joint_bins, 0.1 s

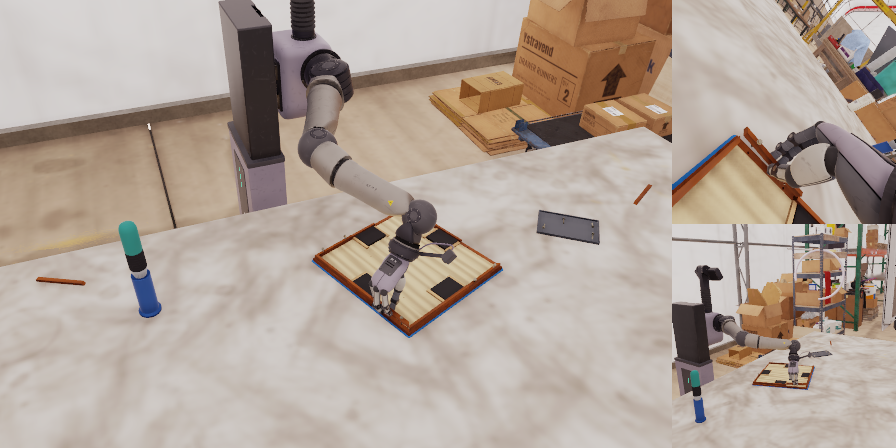R joints 101 123 76 62 -130 -87 104, -14 -731 35, 3 -6 -100, -94 -35 -1, 2, tips 12 31 105, 20 46 105, 5 45 105, -9 35 48. Torso joints 666. Base. Camera -412 -1493 914, 27 74 -61, 94 -35 0

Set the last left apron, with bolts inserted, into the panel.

128 129 127 129 128 128 129 0 128 128 128 128 128 128 128 128 128 128 128 128 128 128 128 128
